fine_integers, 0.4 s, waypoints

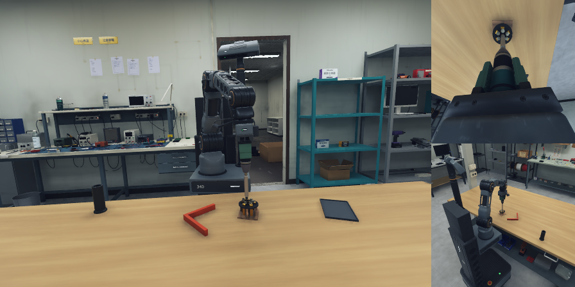R 451 166 222, -1 4 -100, -100 -1 1, 35. Base. Camera 1158 143 369, -98 -11 -15, -10 99 -4
45103,16609,22244,-22198,21875,511,3540,0,0,0

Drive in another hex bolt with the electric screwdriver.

44729,16584,22363,-21542,22455,334,0,0,0,2
